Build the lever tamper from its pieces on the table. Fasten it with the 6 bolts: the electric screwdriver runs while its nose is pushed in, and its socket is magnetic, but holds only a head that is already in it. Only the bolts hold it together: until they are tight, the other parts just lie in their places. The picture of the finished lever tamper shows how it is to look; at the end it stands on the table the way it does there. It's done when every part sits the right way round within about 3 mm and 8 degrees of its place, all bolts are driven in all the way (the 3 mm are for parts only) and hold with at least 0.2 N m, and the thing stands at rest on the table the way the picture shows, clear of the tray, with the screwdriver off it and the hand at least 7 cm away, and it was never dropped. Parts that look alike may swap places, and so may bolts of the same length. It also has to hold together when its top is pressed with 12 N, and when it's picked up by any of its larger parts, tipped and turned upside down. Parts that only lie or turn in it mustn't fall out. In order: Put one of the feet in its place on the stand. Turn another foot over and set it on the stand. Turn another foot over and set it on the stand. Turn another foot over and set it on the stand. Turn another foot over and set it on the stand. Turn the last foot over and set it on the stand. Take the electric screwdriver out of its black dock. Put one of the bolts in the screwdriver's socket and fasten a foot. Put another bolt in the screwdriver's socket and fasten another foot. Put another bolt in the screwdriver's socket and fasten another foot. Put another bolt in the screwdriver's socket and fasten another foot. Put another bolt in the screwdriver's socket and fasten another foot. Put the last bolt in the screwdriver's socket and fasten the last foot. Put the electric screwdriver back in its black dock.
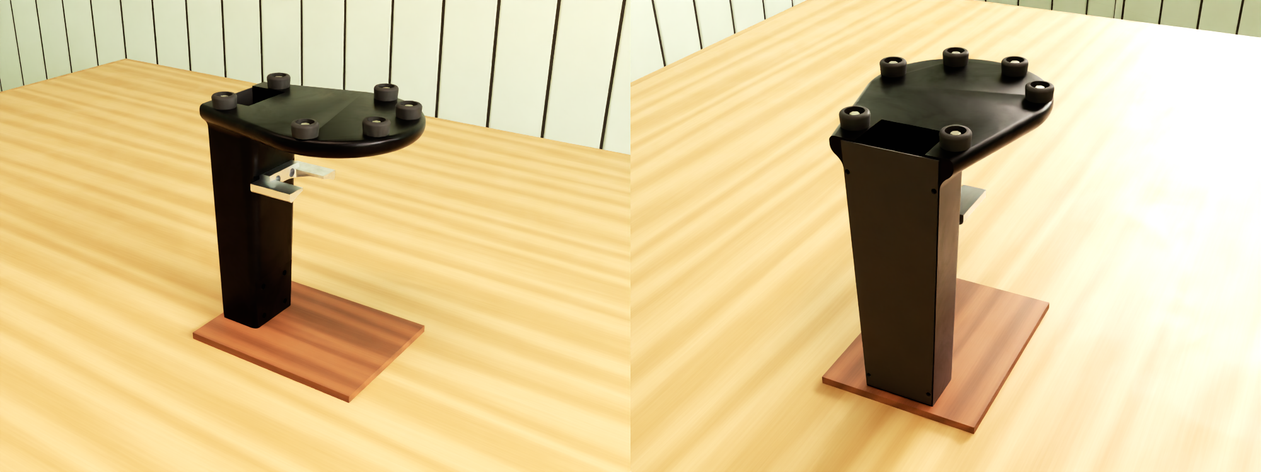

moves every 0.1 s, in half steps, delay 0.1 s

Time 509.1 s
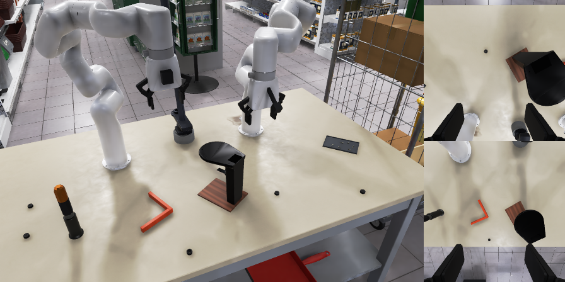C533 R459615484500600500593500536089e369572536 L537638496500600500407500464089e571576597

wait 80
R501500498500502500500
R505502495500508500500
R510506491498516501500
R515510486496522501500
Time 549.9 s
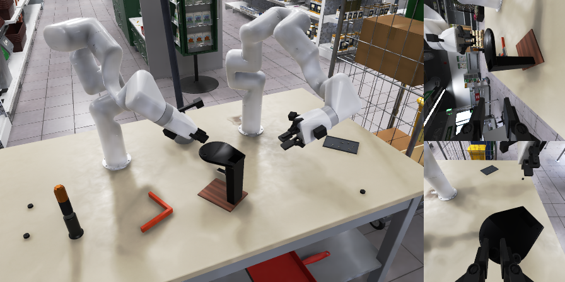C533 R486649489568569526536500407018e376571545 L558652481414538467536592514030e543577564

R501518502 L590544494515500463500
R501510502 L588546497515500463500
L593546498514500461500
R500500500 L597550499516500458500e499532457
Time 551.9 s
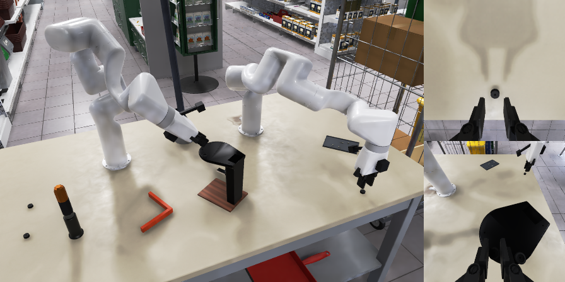C533 R485652489566571526536500407018e377570544 L635699481500600500593500536030e544612530

hold
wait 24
R500504500 L500506500
R500510500 L502514499
R501516502 L504524499
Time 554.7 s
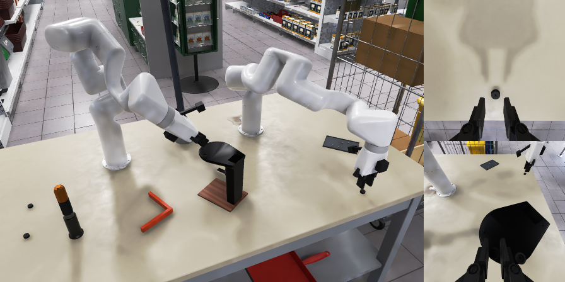C533 R485653489566571526536500407018e378570544 L635700481500600500593500536030e544613530

R501518502 L506528498
R500516500 L502526499
R501510498 L500522500
R499504498 L500514500
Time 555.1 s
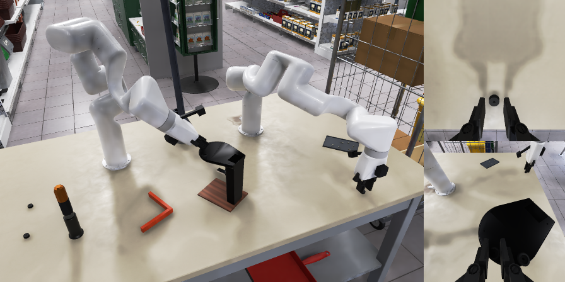C533 R485656489566571526536500407018e379570543 L635705481500600500593500536030e545615529

R500502500 L502508501
hold
hold
R500500500500500500515 L500500500500500500483
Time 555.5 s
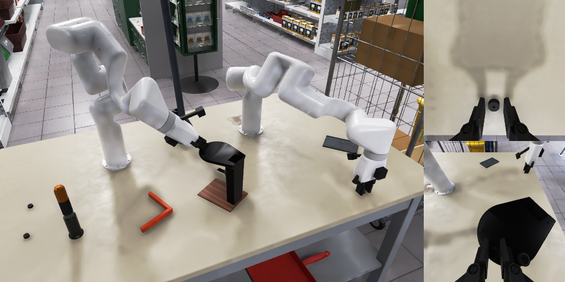C533 R485657489566571526536500407018e379570543 L636707481500600500593500536030e546615529

R500500500500500500509
hold
hold
hold
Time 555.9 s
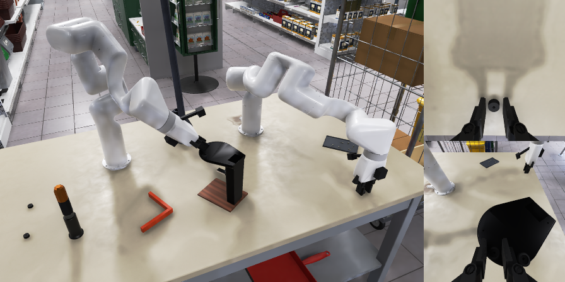C533 R485657489566571526536500407027e379570543 L636707481500600500593500536023e546615529

L500500500
hold
L500500500500500500494
hold
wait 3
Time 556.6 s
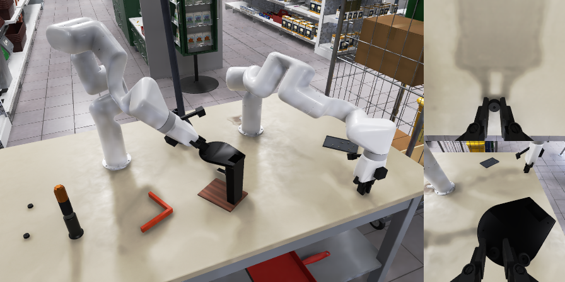C533 R485657489566571526536500407027e379570543 L636707481500600500593500536018e546615529

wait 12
L499498498
R499496498 L498494499
R499490498 L498486499
R499480498499500498500 L498478499
R499472498501500496500 L492468500499500504500
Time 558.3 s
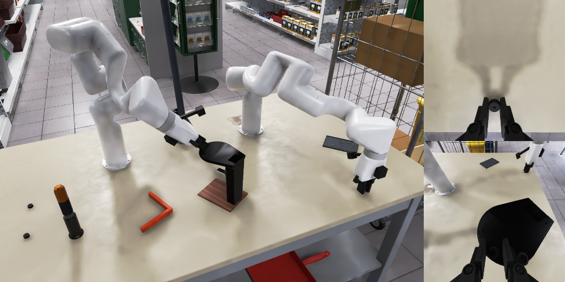C533 R485655489566571526536500407027e379570543 L635705481500600500593500536018e545615529

R501462496505500486500 L474458503497500511500
R502452491510500477500 L455450504493500519500e491462519
R503446487515500465500 L436450501490500525500
R505440482519500454500 L425450499490500532500
